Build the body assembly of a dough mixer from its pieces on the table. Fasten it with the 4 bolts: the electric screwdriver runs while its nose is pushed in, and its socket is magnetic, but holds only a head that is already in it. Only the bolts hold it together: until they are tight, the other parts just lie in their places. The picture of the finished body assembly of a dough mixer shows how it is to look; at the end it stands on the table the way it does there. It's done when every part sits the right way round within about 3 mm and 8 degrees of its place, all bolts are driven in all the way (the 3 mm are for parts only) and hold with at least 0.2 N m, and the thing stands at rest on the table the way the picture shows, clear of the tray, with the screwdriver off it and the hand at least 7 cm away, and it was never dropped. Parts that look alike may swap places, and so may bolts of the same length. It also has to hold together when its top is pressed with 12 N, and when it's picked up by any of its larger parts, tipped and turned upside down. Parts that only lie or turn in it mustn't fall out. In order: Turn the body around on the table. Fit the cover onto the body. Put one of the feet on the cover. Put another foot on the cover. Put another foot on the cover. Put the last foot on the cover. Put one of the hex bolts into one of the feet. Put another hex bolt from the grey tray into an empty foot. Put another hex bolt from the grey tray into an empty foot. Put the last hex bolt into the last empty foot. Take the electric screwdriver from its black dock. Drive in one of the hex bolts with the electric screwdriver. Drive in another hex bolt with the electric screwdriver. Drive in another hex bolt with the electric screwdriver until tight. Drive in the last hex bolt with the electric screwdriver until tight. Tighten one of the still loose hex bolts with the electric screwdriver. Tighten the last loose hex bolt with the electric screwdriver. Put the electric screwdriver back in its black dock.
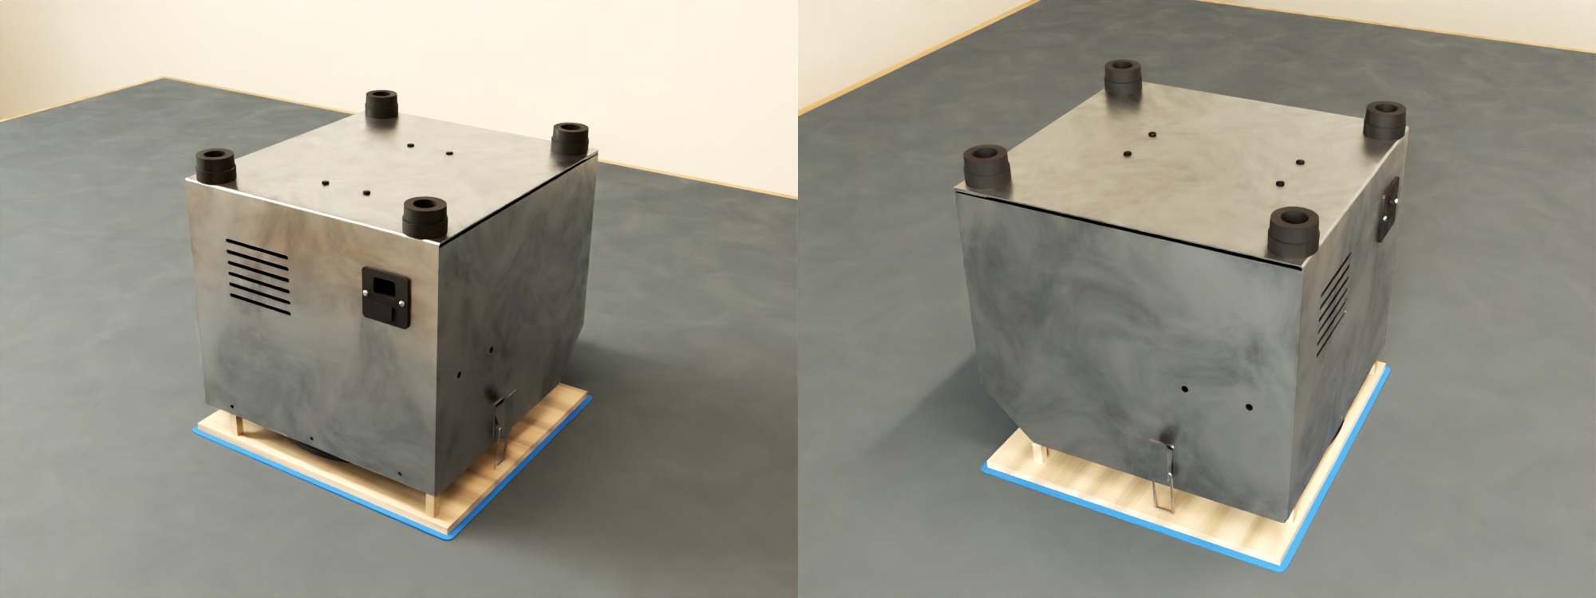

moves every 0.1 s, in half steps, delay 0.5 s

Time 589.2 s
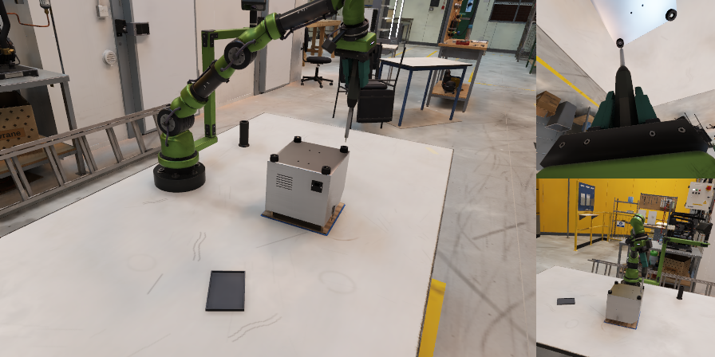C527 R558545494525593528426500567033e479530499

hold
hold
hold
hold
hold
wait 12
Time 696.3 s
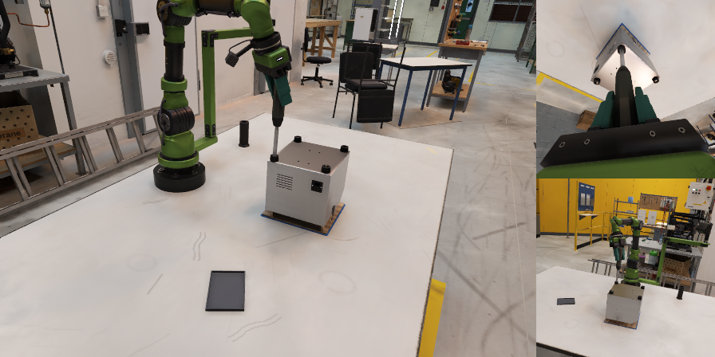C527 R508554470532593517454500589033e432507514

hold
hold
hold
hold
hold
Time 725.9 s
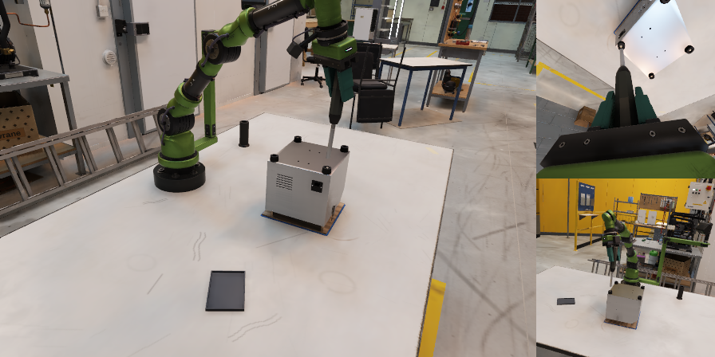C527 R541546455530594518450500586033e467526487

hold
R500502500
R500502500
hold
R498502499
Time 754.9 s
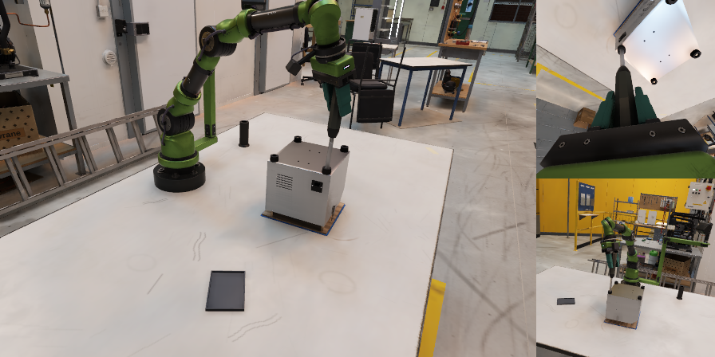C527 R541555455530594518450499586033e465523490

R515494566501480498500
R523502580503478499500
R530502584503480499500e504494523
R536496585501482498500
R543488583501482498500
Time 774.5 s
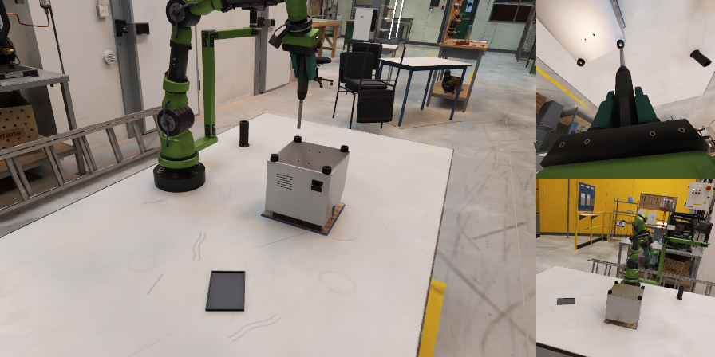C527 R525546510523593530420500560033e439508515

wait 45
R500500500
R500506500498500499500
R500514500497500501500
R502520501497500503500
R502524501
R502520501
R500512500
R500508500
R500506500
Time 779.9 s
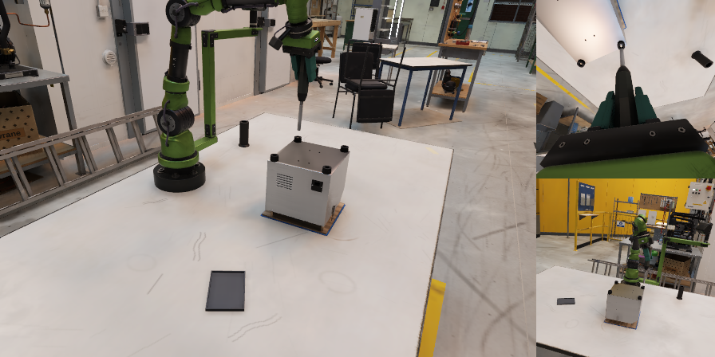C527 R525547510522593529420500560033e438508515

hold
R500500500
R500500500
hold
hold
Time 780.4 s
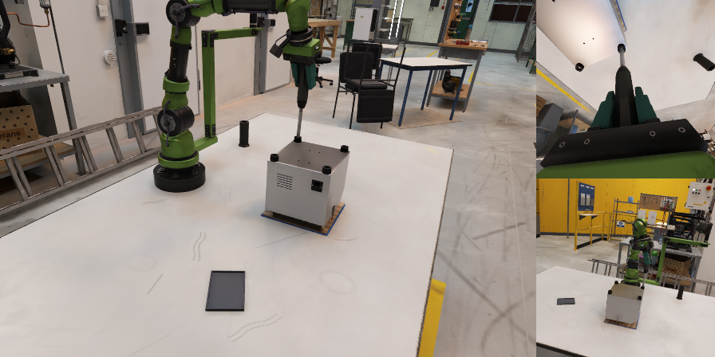C527 R525553510521593528420500560033e438508515

hold
hold
R498502499
R499504497
R499506497
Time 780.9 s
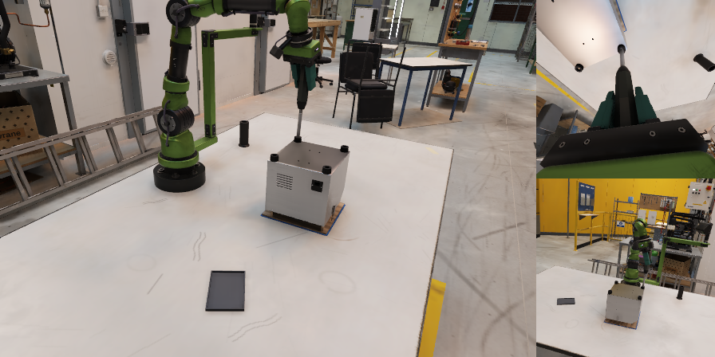C527 R525553510521593528420500560033e438508515

R499508497
R499510497
hold
hold
hold
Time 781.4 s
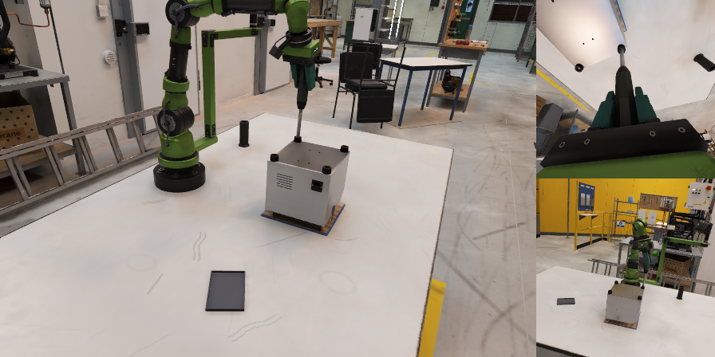C527 R525553510522593529420500560033e438508515

R500508500
hold
hold
R499508497
hold
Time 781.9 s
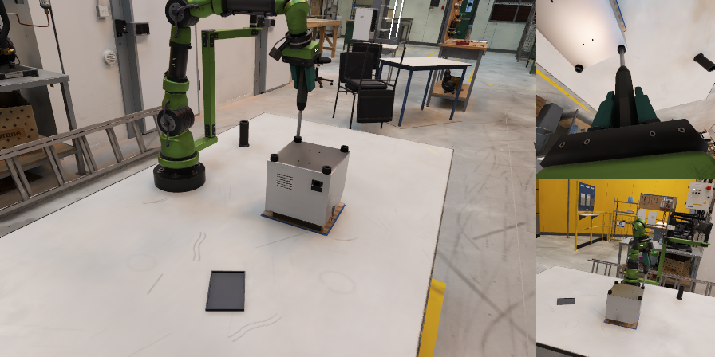C527 R525554510522593529420500560033e438508515

R501508498
hold
R500508500
hold
hold
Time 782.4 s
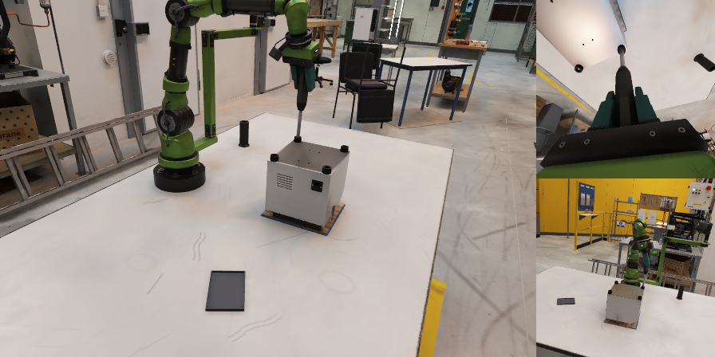C527 R525554510522593529420500560033e438508515

hold
hold
hold
hold
R498508499
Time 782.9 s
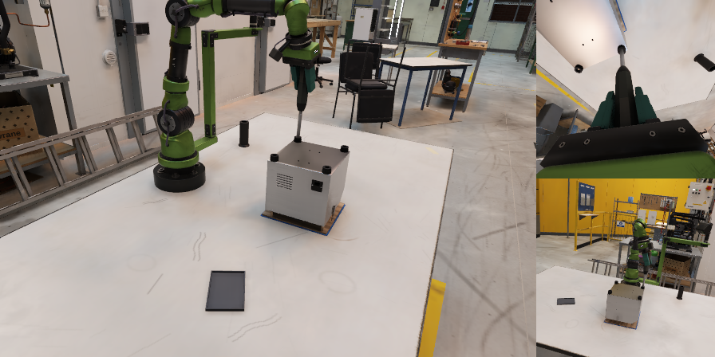C527 R525554510522593529420500560033e438508515

hold
hold
hold
hold
hold
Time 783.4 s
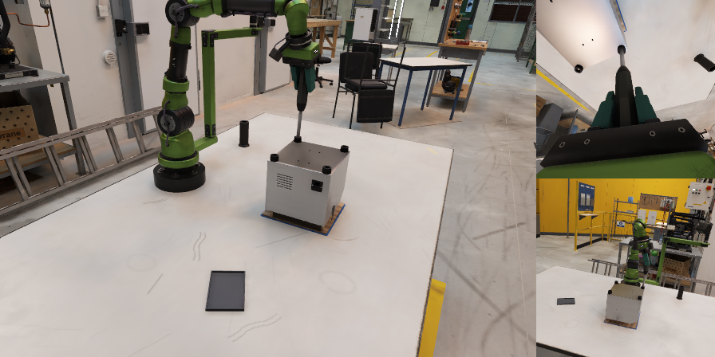C527 R525554510522593529420500560033e438508515

R501508498
hold
hold
hold
hold
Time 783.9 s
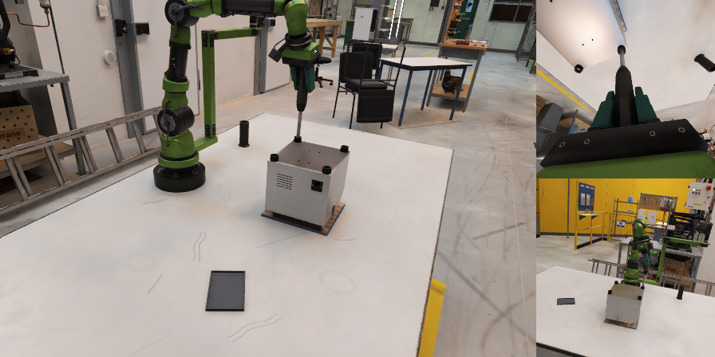C527 R525554510522593529420500560033e438508515

hold
hold
hold
hold
R498508499
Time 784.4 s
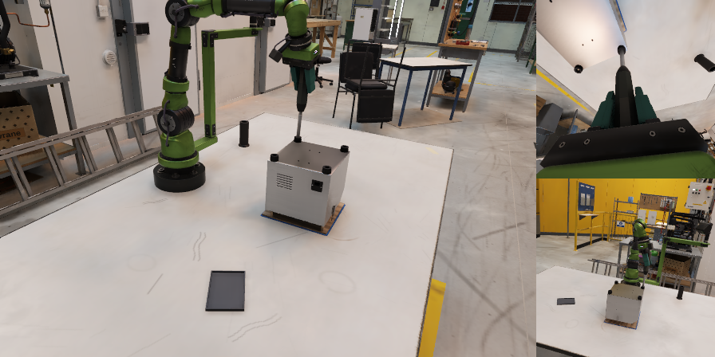C527 R525555510522593529420500560033e438508515

hold
R501508498
hold
hold
R501506498497500501500
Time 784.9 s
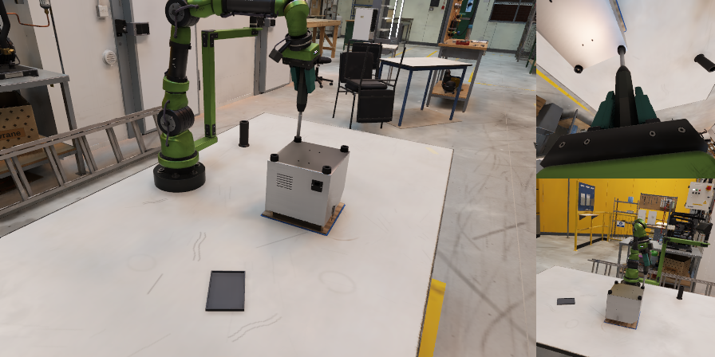C527 R525555510522593529420500560033e438508515

hold
hold
hold
R500506500
R500502500
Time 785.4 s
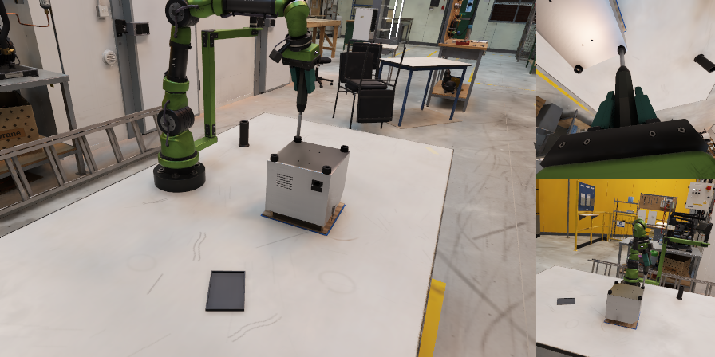C527 R525555510522593529420500560033e438508515

R500500500
R500500500
R500500500
hold
R499502497
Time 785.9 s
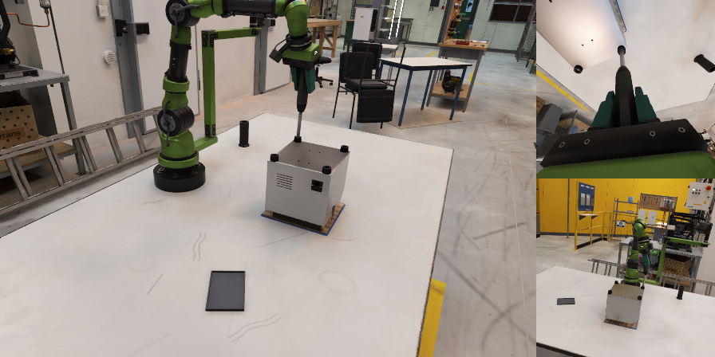C527 R525555510521593529420500560033e438508515

R499506497
R499508497
R499508497
hold
R499508497
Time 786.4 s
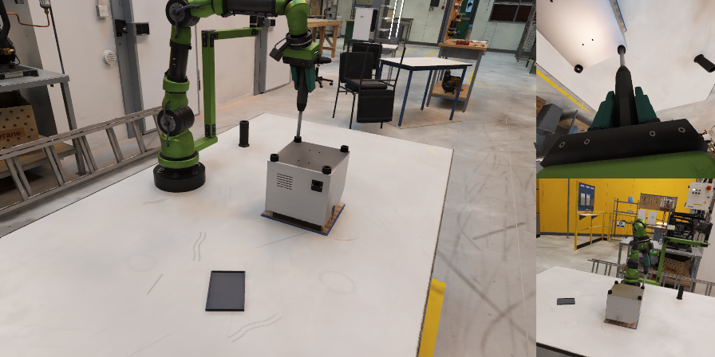C527 R525554510521594528420500560033e438508515

hold
hold
hold
hold
R501504498
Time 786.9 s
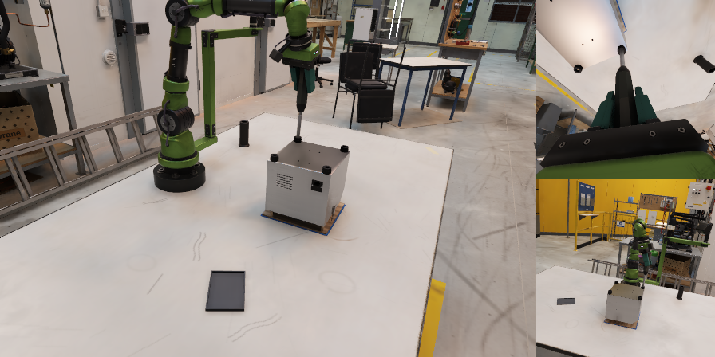C527 R525555510521593529420500559033e438508515

R501502498
R501500498
R500500500
R500500500
hold
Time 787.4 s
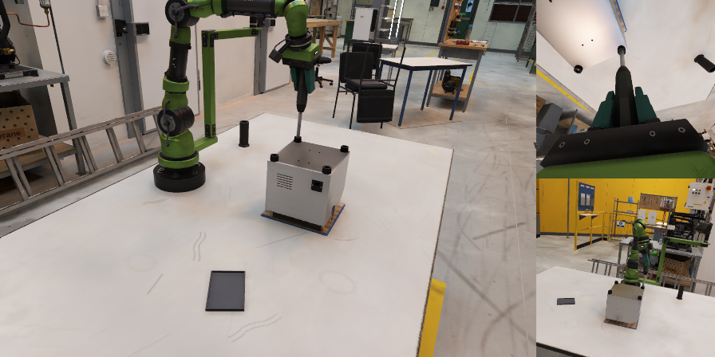C527 R525555510522593529420500560033e438508515

hold
hold
hold
hold
hold
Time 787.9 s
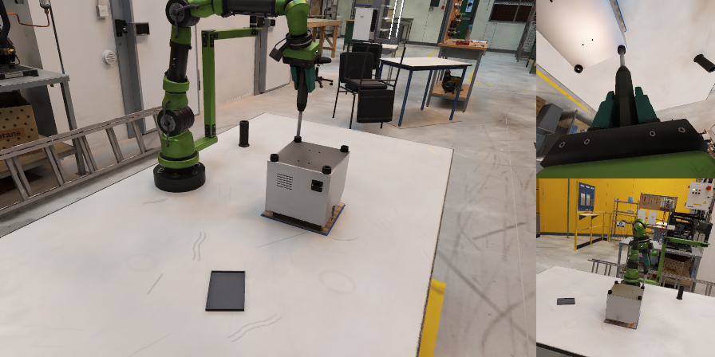C527 R525554510521593529420500560033e438508515

hold
hold
hold
hold
hold
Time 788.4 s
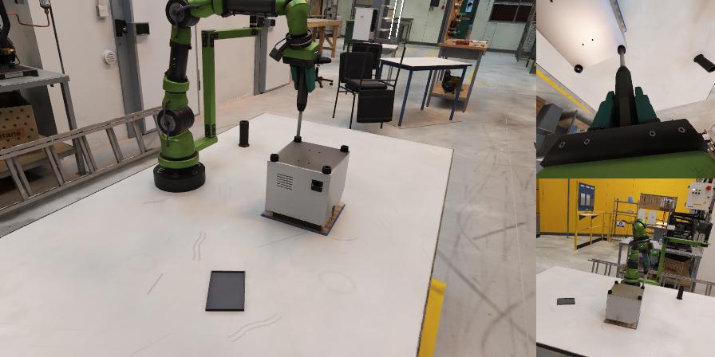C527 R525554510521593529420500560033e438508515

hold
hold
hold
hold
hold
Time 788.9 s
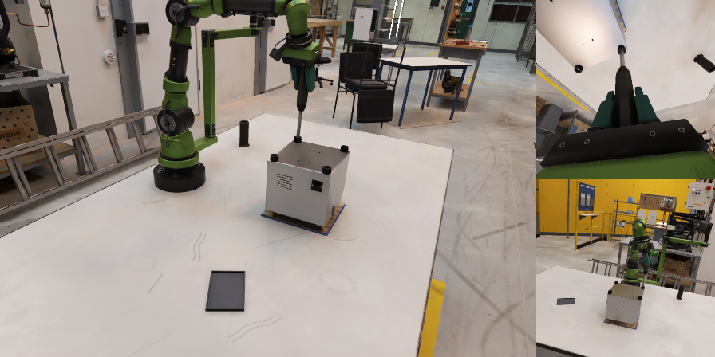C527 R525554510521593529420500560033e438508515

hold
hold
hold
hold
hold
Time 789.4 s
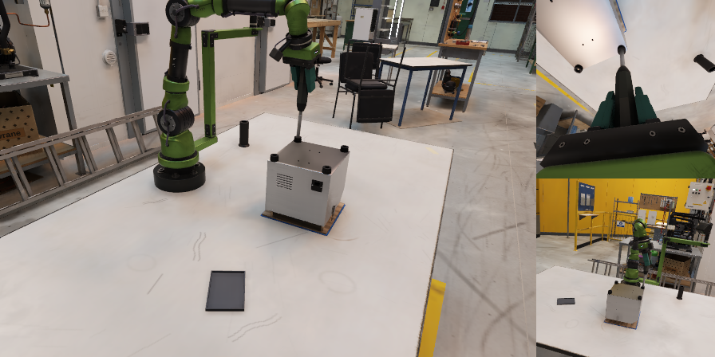C527 R525554510521593529420500560033e438508515

hold
hold
hold
hold
hold
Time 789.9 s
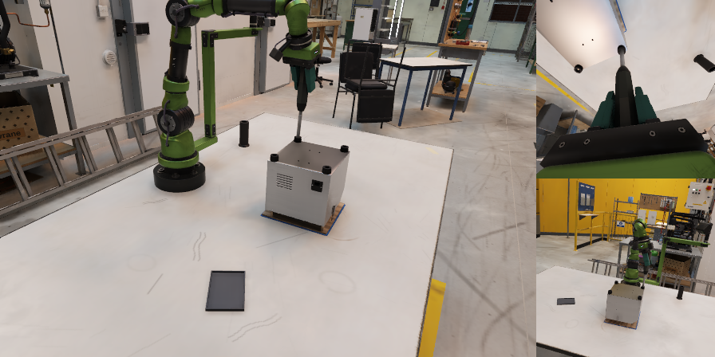C527 R525554510521593529420500560033e438508515

hold
hold
hold
hold
hold
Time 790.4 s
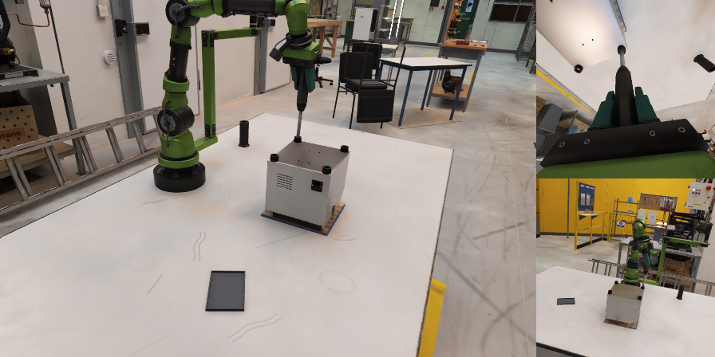C527 R525554510521593529420500560033e438508515

hold
hold
hold
hold
hold
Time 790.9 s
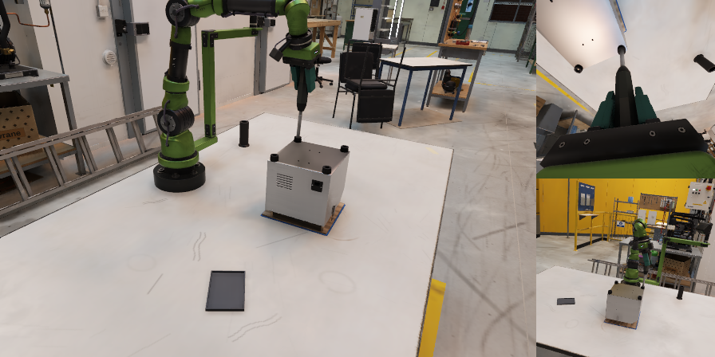C527 R525554510521593529420500560033e438508515

hold
hold
hold
hold
hold
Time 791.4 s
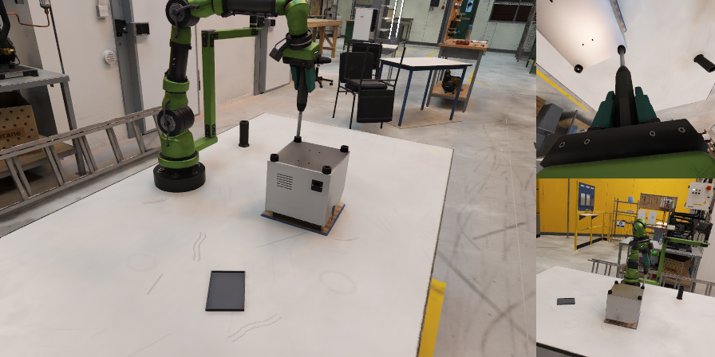C527 R525554510521593529420500560033e438508515

hold
hold
hold
hold
hold
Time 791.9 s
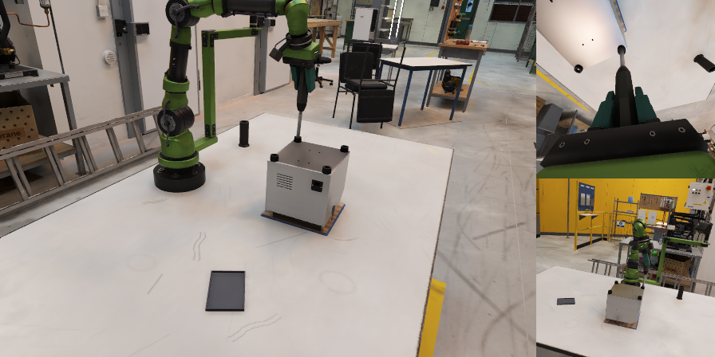C527 R525554510521593529420500560033e438508515

hold
hold
hold
hold
hold
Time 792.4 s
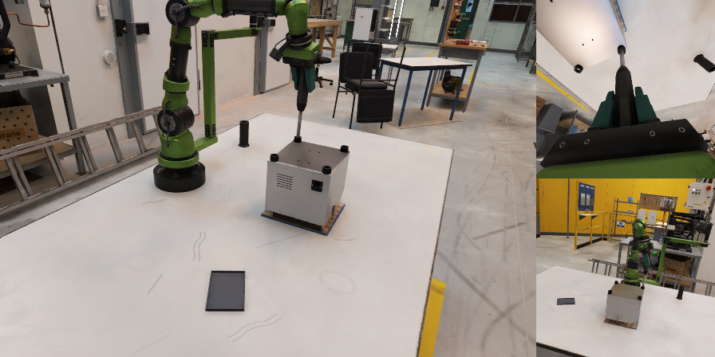C527 R525554510521593529420500560033e438508515

hold
hold
R501498498
R501494498
R500482500
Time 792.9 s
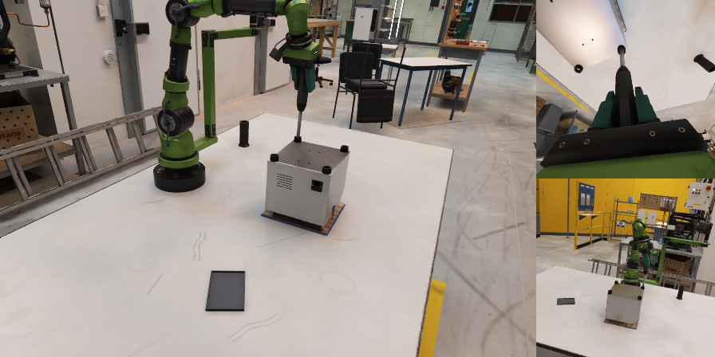C527 R525554510521593529420500560033e438508515

R500466500
R505458504
R515456506
R531462503501502498500
R550474493501504498500
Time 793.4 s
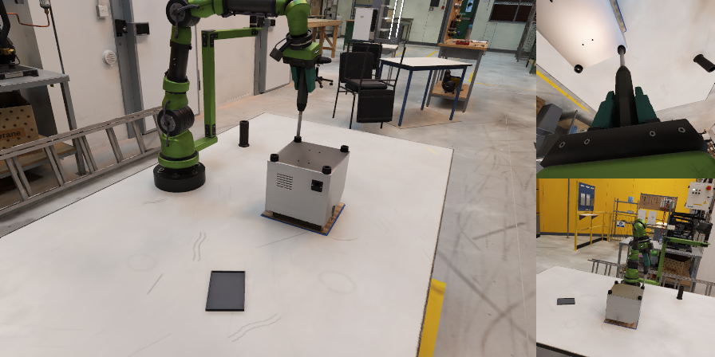C527 R525554510521593529420499560033e439508515

R565486480503504499500
R577492467503504499500
R579496457501506498500
R576500452501506498500
R570502452501506496500
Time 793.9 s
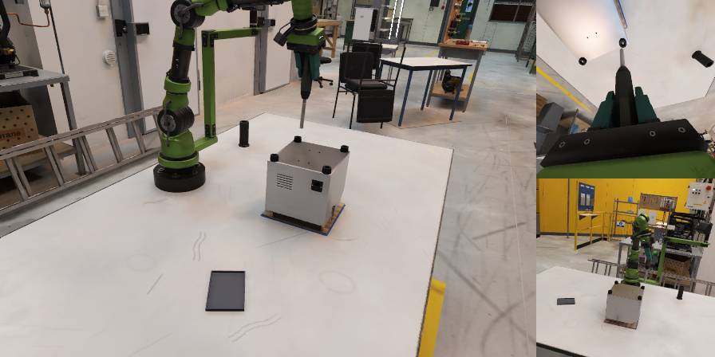C527 R530544510522594528421500561033e446509512

R562508457501506496500
R546510469501506498500
R527510480
R513506490501502498500
hold
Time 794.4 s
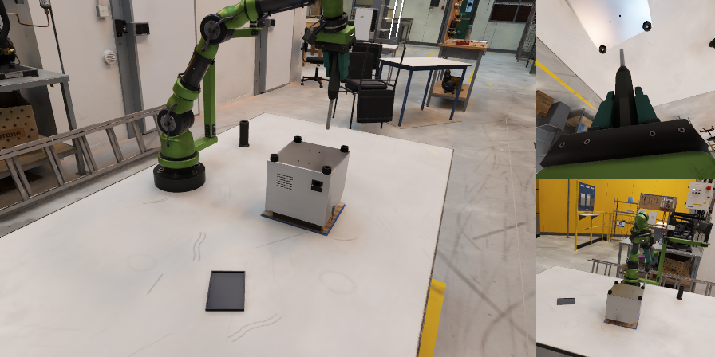C527 R548543501523593528423500564033e465518505

hold
hold
hold
hold
hold
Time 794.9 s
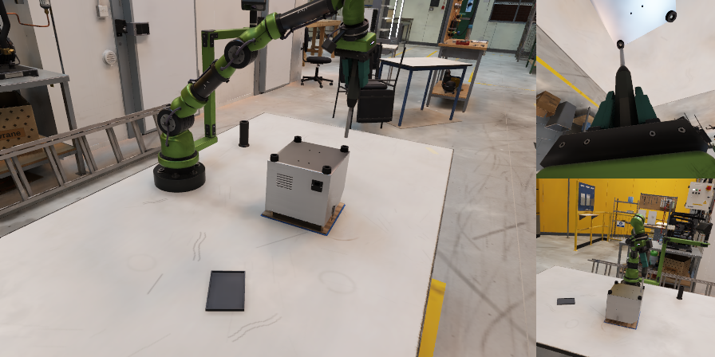C527 R558546494525593528426500567033e479530499

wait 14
R500502500
R501508503499500502500
R501516503
R501522503497500503500
R500522500
R500518500
R498512499
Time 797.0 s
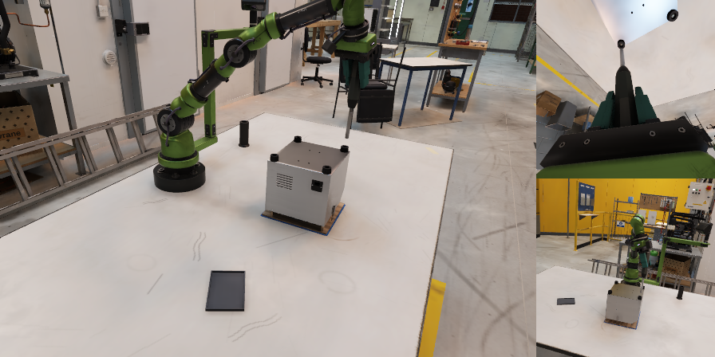C527 R558547494525593528426500567033e479529500

R498508499
R498506499
R500504500
hold
hold
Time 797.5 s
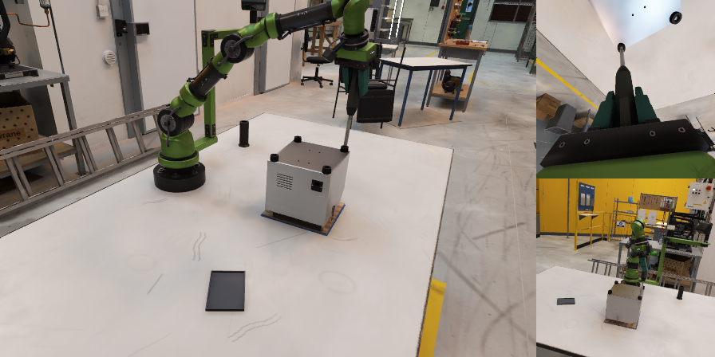C527 R559552494524593527426500567033e476527501

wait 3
R498500499
R498504499
R497508497
R499508497
R499508497
R500508500
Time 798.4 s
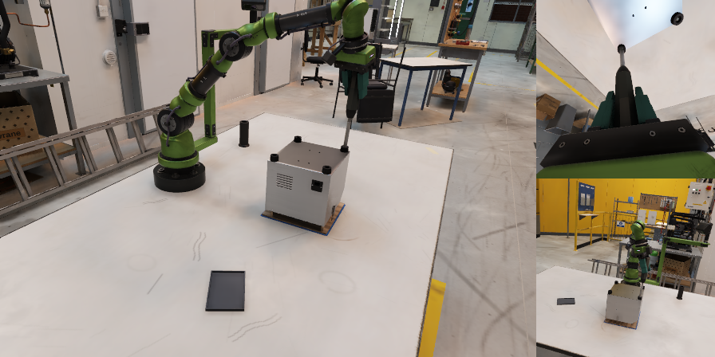C527 R559553494524593527426500567033e475526502

R500508500
hold
R500508500499500502500
R501510498
hold
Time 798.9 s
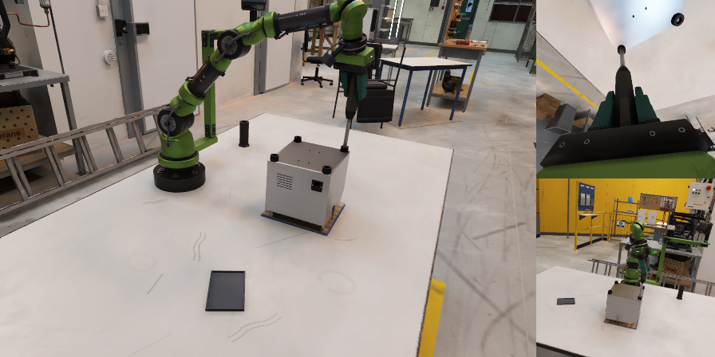C527 R558554494524593527426500567033e474525502

R501508498
R500508500
hold
R501508498
hold
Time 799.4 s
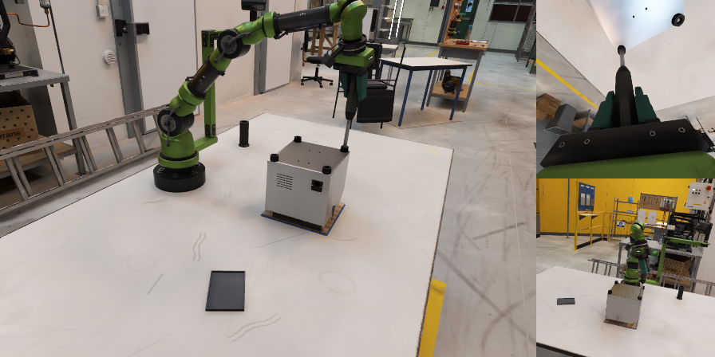C527 R558555494524593527426500567033e474525502

hold
hold
hold
R500504500
R500502500
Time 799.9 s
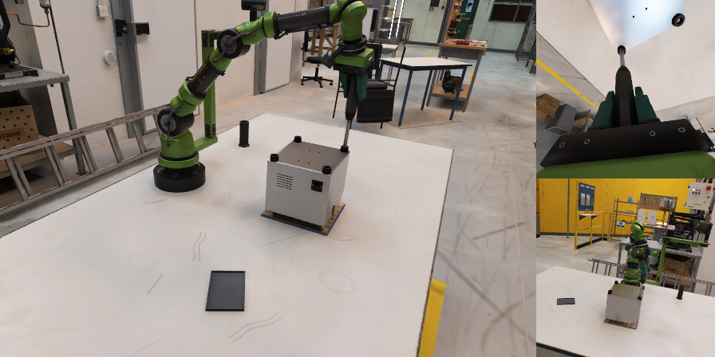C527 R558555494524593527426500567033e474525502

R500502500
R500500500
hold
hold
hold
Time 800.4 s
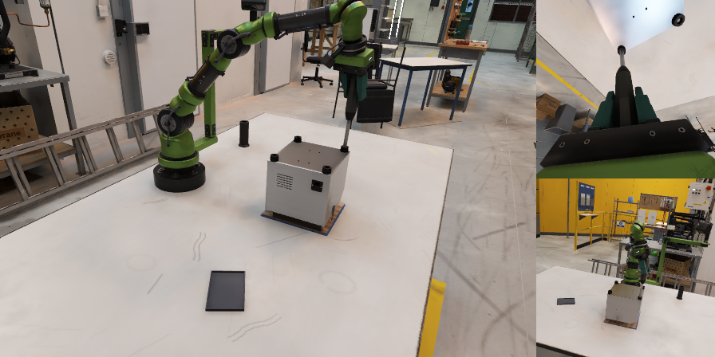C527 R558555494524593527426500567033e474525502

hold
hold
hold
hold
hold
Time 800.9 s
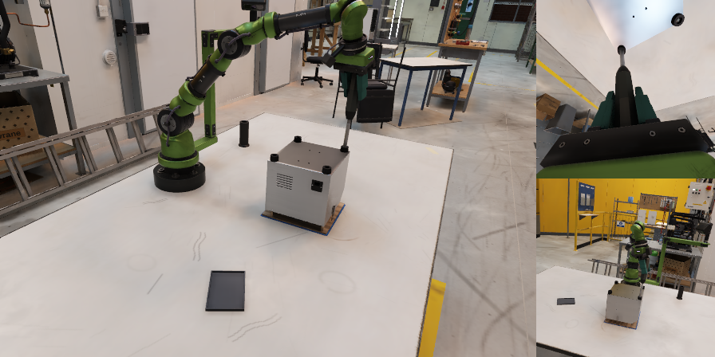C527 R558554494524593526426500567033e474525502

hold
hold
hold
hold
hold
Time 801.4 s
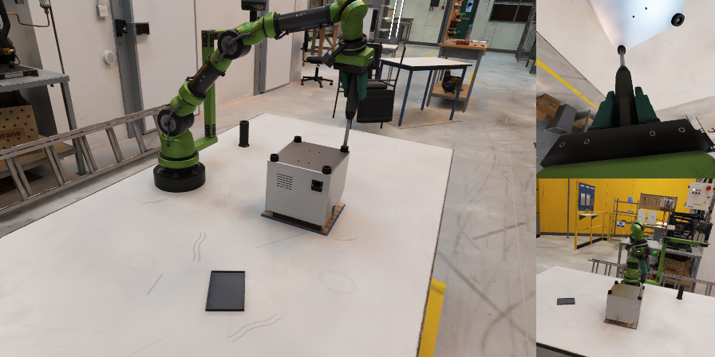C527 R558554494524593526426500567033e474525502

hold
hold
hold
hold
hold
